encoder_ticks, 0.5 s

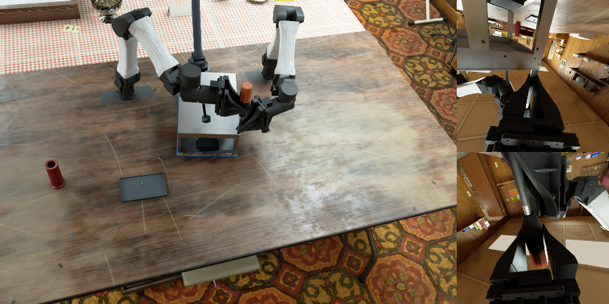R joints 27 8 113 -30 45 -1, 443 28 1005, 31 95 -1, -95 31 -1, 36. L joints 17 15 123 -35 28 -11, 443 31 901, 19 -98 -10, 98 19 0, 10. Camera 1401 -410 2071, -58 25 -78, 29 95 9
2354,2134,3339,1705,2559,2032,36,2240,2215,3449,1648,2370,1918,10

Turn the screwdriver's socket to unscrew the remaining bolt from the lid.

2353,2133,3339,1705,2558,2031,26,2305,2132,3576,1545,2642,1997,0
